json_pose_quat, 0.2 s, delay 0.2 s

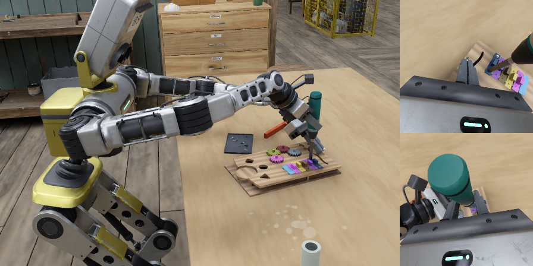R 674 25 159, 67 25 -70, 34 -94 0, 33. L 709 73 46, 59 -49 -64, -64 -77 0, 2. Base. Camera 447 -1137 691, -9 90 -43, 100 8 -4
{"right": {"position": [0.674, 0.025, 0.159], "rotation": [0.068, -0.908, -0.161, -0.380], "gripper": 0.033}, "left": {"position": [0.709, 0.073, 0.046], "rotation": [0.144, 0.852, -0.308, 0.398], "gripper": 0.002}, "base": [0.000, 0.000, 0.000]}

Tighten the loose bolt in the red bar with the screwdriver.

{"right": {"position": [0.674, 0.025, 0.160], "rotation": [0.068, -0.910, -0.160, -0.377], "gripper": 0.001}, "left": {"position": [0.710, 0.073, 0.046], "rotation": [0.144, 0.853, -0.307, 0.398], "gripper": 0.000}}
